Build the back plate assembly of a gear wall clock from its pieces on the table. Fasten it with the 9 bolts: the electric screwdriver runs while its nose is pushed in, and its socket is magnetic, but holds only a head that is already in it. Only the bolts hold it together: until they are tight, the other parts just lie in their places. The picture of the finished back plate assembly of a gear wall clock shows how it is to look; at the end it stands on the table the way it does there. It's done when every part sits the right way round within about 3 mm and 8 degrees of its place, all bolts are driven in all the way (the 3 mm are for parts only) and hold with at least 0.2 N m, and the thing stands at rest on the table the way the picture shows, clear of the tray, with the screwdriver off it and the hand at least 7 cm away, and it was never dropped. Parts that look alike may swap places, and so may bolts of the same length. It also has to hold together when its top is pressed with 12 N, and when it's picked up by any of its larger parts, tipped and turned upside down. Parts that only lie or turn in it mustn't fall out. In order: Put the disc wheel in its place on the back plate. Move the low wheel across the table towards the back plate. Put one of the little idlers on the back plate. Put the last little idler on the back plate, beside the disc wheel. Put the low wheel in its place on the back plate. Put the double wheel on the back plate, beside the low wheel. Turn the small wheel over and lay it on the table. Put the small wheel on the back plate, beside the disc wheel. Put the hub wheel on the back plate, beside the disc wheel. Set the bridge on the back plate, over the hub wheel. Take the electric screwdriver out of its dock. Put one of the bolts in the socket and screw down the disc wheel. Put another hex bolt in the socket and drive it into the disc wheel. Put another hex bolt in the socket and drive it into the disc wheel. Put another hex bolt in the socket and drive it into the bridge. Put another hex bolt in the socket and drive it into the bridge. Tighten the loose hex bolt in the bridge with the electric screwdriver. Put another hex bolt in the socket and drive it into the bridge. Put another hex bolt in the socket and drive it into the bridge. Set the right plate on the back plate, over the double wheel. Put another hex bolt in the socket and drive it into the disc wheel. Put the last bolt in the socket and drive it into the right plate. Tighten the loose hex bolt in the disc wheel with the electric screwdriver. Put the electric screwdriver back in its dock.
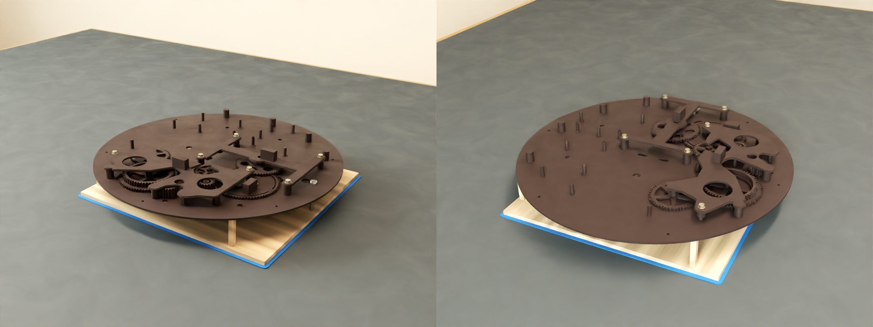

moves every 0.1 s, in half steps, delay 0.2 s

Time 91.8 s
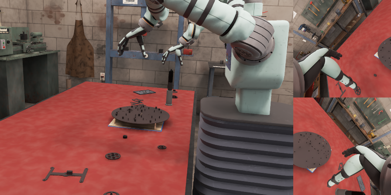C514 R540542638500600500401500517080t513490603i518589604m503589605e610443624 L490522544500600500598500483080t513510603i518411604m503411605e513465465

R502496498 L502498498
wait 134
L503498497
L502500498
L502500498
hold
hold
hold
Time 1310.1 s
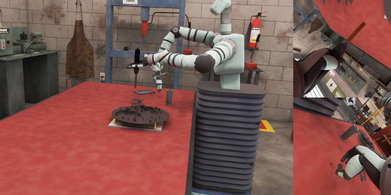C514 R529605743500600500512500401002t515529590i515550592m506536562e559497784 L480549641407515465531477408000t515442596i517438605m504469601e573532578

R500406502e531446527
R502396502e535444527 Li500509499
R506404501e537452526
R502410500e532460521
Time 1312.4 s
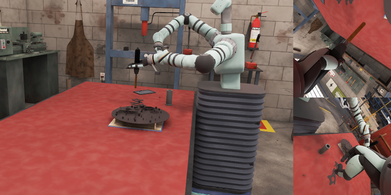C514 R524555736489599487508488401002t515529590i515550592m506536562e576479801 L481549641407515465531477408000t515442596i518438606m504469601e573532578

R424452472461544533500
R416450498466554530500
R415454528474564525500
R421464562481572517500e512560538
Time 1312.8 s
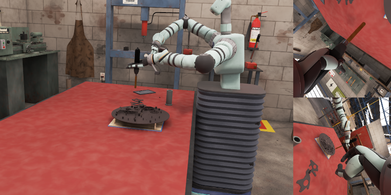C514 R507547727462587469486462409002t515529590i515550592m506536562e576489807 L481549641407515465531477408000t515442596i518438606m504469601e573532578

R434480592491576506500e519566541
R459502616500574488500e525570542 Le501500504
R489508628508564474500e533564541
R525510624510550464500e539556538
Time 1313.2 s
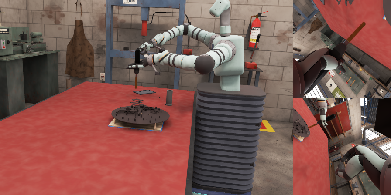C514 R490542743443581487445451432002t515529590i515550592m506536562e579501816 L481550641407515465531477408000t515442596i518438606m504469601e572533577

R555520609509532456500e538556534
R568514590507512454500e539552530
R573498573503496457500e541540528
R581486560500484462500e540530524
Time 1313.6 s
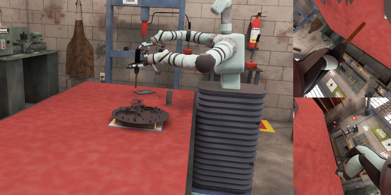C514 R497545768468594507416475451002t515529590i515550592m506536562e589512824 L481549641407514465531477408000t515442596i518438606m504469601e573532578

R585480547499474468500e538528520
R585470538498468476500e535520516
R580468531497466482500e531516513
R569468525496468487500e524512508
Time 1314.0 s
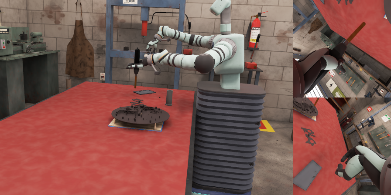C514 R515542780492600505421496439002t515529590i515550592m506536562e599518829 L480549641407515465531477408000t515442596i518438606m504469601e573532578

R554472521496472490500e519508507
R541480515497476494500
R528486510497484496500e507506503
R517490505500492498500
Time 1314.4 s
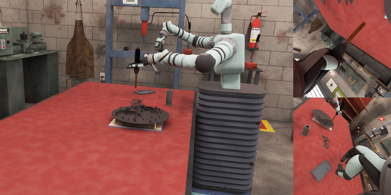C514 R529537785499600501436500423002t515529590i515550592m506536562e605519831 L481549641407515465531477408000t515442596i518438606m504469601e573532578

R508494501
hold
hold
hold
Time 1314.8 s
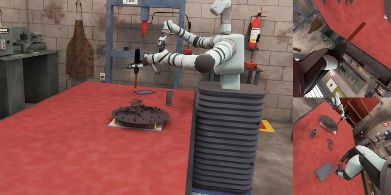C514 R531535786500600501441500420002t515529590i515550592m506536562e605520832 L481549641407515465531477408000t515442596i518438606m504469601e573532578

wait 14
Lt503481485
hold
hold
hold
hold
hold
R504500497
R502514489500496500500
R503530479500492500500
R503544469500486500500
